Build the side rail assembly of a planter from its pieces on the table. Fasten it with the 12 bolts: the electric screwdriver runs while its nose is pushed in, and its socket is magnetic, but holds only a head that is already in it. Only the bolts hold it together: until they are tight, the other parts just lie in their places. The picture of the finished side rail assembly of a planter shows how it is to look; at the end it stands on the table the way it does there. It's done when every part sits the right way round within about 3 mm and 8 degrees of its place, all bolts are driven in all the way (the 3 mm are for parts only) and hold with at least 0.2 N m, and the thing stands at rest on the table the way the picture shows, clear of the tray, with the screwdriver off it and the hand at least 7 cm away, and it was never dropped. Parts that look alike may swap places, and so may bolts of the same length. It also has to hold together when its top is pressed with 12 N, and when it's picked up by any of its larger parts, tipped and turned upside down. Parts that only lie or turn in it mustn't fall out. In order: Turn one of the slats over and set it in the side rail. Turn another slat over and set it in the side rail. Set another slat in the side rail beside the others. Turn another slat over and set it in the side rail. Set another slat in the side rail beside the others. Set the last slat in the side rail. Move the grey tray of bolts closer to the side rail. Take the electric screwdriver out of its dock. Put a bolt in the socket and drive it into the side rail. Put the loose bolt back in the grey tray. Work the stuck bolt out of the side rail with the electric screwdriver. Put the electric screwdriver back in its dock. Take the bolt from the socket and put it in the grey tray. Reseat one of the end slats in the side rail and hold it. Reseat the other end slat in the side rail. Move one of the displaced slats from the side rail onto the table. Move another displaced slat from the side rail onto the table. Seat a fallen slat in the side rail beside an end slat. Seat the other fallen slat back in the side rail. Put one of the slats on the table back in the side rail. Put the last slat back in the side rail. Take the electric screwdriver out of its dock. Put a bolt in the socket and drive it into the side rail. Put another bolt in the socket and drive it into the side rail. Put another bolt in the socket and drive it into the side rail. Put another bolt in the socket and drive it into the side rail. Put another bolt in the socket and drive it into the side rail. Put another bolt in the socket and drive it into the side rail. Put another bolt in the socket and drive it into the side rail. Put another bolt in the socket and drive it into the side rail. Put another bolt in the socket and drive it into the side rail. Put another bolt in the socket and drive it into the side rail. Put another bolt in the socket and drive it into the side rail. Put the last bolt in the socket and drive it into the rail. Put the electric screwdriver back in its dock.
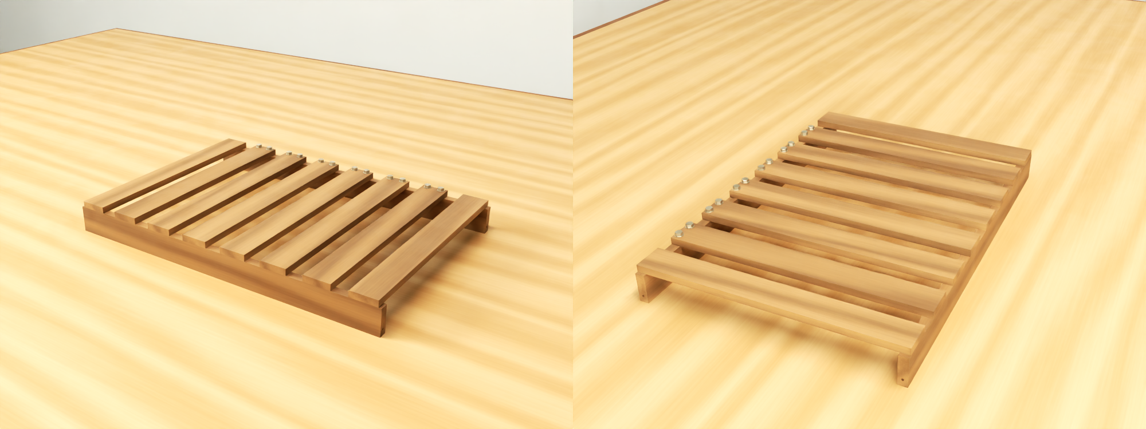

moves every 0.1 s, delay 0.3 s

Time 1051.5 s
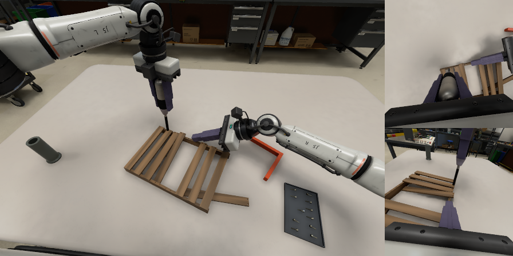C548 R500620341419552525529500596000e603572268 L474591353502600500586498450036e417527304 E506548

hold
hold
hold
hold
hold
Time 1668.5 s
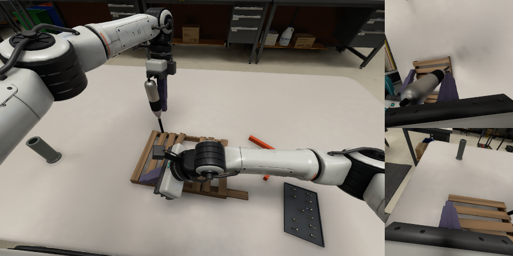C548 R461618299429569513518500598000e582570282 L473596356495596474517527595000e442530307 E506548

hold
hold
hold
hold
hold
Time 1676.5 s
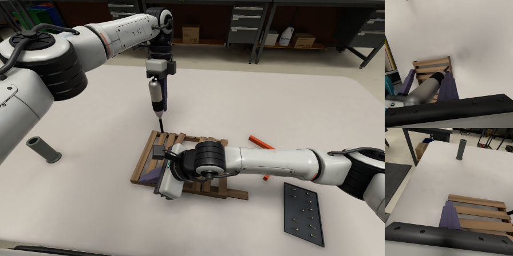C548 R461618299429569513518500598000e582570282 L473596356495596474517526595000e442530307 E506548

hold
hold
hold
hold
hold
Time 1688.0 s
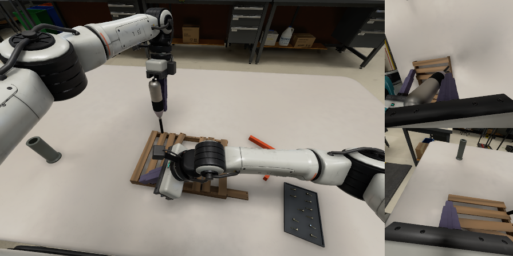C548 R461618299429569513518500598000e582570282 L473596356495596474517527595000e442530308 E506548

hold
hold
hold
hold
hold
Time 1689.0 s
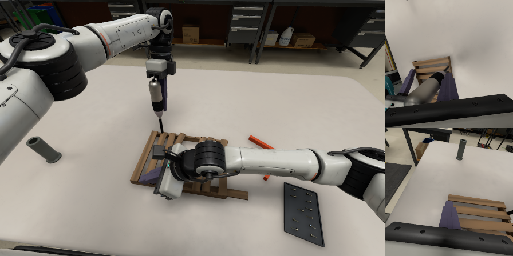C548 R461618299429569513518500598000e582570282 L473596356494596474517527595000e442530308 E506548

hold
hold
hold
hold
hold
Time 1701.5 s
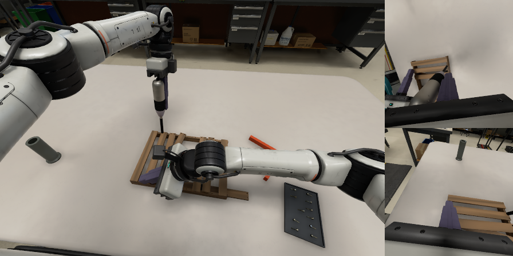C548 R461618299428568513518500598000e582571281 L473595357495597476518524595000e441529307 E506548

hold
hold
hold
hold
hold
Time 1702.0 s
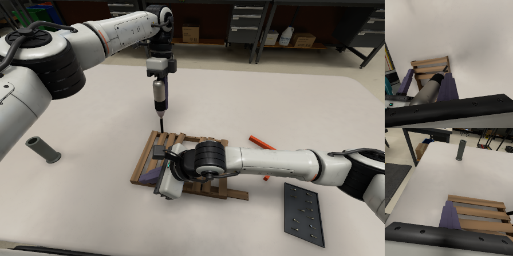C548 R461618299428568513518500598000e582571281 L473595357495597476518524595000e441529307 E506548

hold
hold
hold
hold
hold
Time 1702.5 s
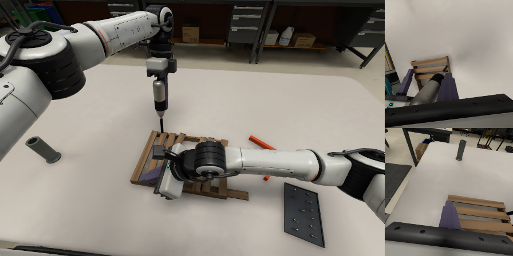C548 R461618299428568513518500598000e582571281 L473595357495597476518524595000e441529307 E506548

hold
hold
hold
hold
hold
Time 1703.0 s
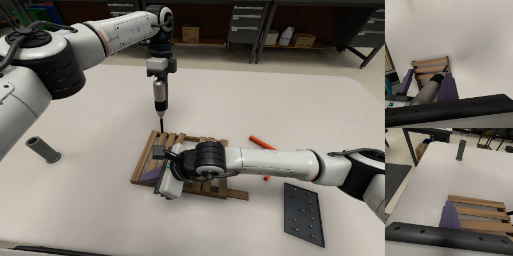C548 R461618299428568513518500598000e582571281 L473595357495597476518524595000e441529307 E506548

hold
hold
hold
hold
hold
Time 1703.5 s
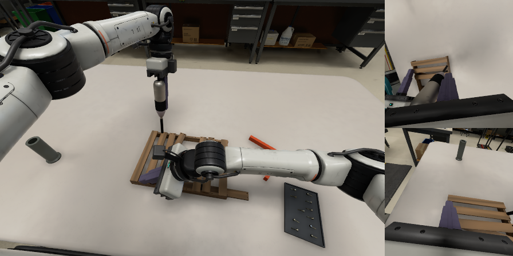C548 R461618299428568513518500598000e582571281 L473595357495597476518524595000e441529307 E506548

hold
hold
hold
hold
hold
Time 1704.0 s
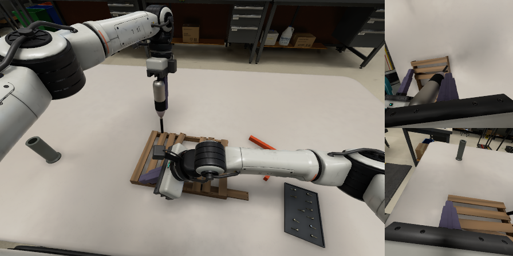C548 R461618299428568513518500598000e582571281 L473595357495597476518524595000e441529307 E506548

hold
hold
hold
hold
hold
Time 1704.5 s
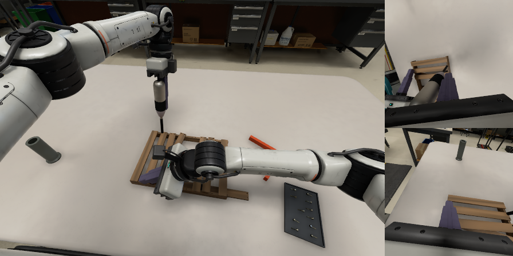C548 R461618299428568513518500598000e582571281 L473595357495597476518524595000e441529307 E506548

hold
hold
hold
hold
hold
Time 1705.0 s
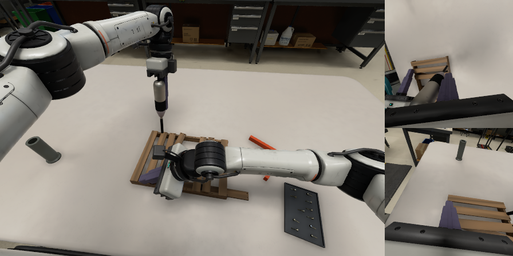C548 R461618299428568513518500598000e582571281 L473595357495597476518524595000e441529307 E506548

hold
hold
hold
hold
hold
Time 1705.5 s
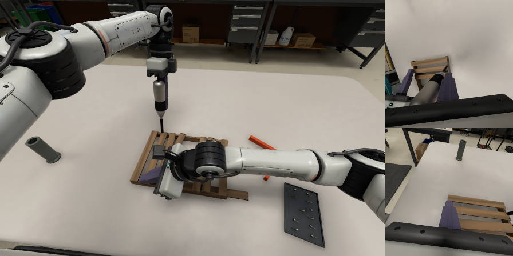C548 R461618299428568513518500598000e582571281 L473595357495597476518524595000e441529307 E506548

hold
hold
hold
hold
hold
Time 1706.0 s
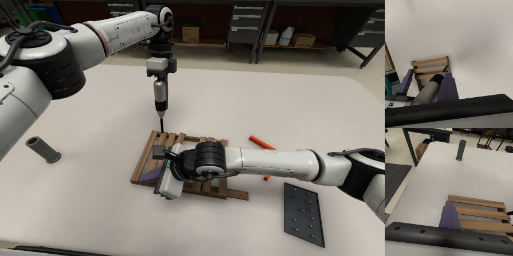C548 R461618299428568513518500598000e582571281 L473595357495597476518524595000e441529307 E506548

hold
hold
hold
hold
hold
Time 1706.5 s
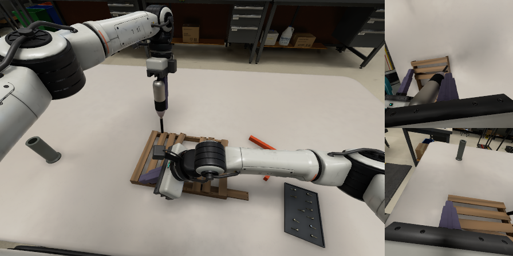C548 R461618299428568513518500598000e582571281 L473595357495597476518524595000e441529307 E506548

hold
hold
hold
hold
hold
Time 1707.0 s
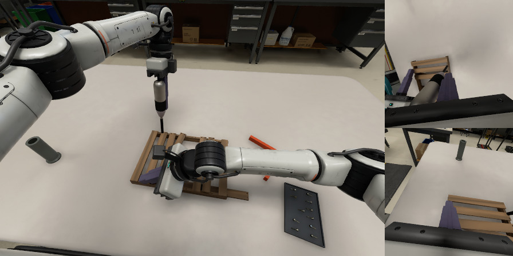C548 R461618299428568513518500598000e582571281 L473595357495597476518524595000e441529307 E506548

hold
hold
hold
hold
hold
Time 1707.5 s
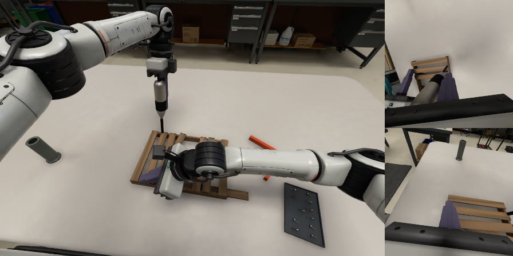C548 R461618299428568513518500598000e582571281 L473595357495597476518524595000e441529307 E506548

hold
R501501500500500499540
R502498501500500499540
R504494502499500500540
R507486506500500501540
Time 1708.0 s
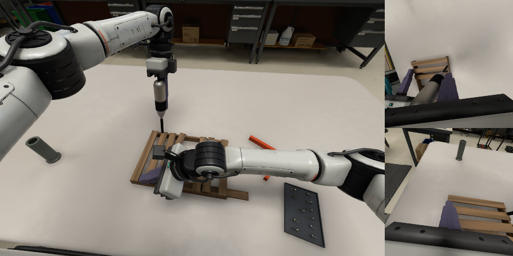C548 R461618299428568513518500598000e582571281 L473595357495597476518524595000e441529307 E506548

R511481511500500502540
R514483520500500504535
R515486529501499507500
R517491539501499510500
R519495547502500512500
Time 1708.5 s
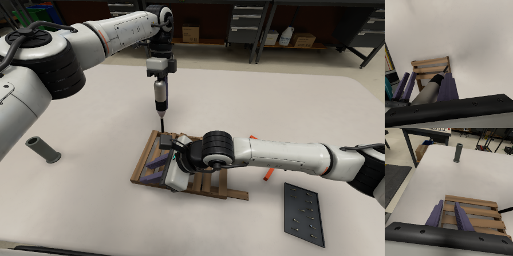C548 R465612303427567513518501598047e586567281 L473595357495597476518524595000e441529307 E506548

R519496550502500513500
R518496549502500513500
R513497546502500512500
R507499542502500511500
R496503537502500508500
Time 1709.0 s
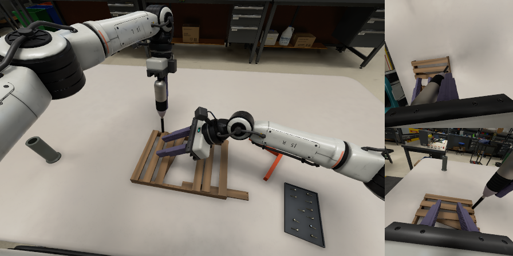C548 R474608326415551514517502599050e594568277 L473595357495597476518524595000e441529307 E506548

R487507531501500504500
R480507522
R477506514
R477505509501501500500
R480504505
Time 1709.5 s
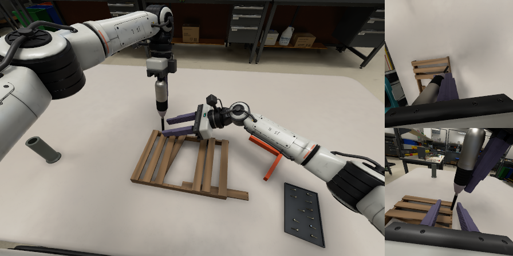C548 R473610346408537513516503599050e582577277 L473595357495597476518524595000e441529307 E506548

R486502503
R491501501
R496501500
hold
hold
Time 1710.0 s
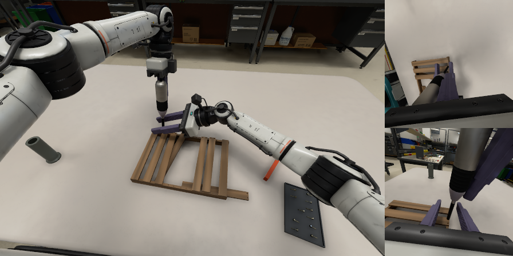C548 R463611350408537514516502599050e570577281 L473595357495597476518524595000e442529307 E506548

R500500500500500500460
R500500500500500500460
R500500500500500500460
R500500500500500500460
hold
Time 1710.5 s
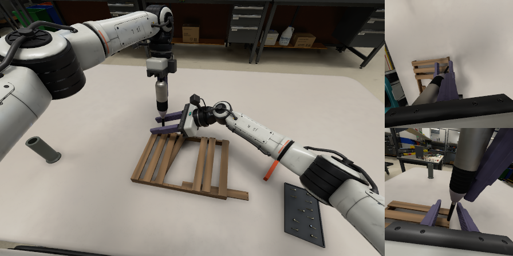C548 R462612350408537515516502599050e570577281 L473595357495597476518524595000e441529307 E506548

hold
hold
hold
hold
hold
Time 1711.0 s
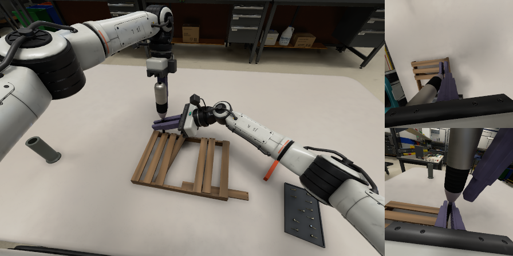C548 R462612350408537515516502599010e570577281 L473595357495597476518524595000e441529307 E506548

hold
hold
hold
hold
hold
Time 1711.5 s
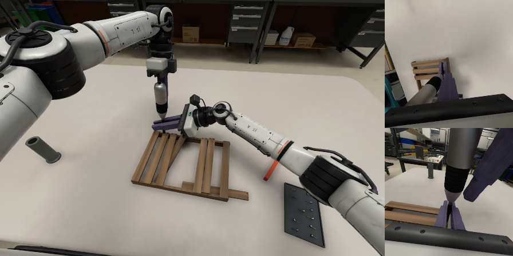C548 R462612350408537514516502599010e569577281 L474595357495597476518524595000e441529307 E506548

hold
hold
hold
hold
hold
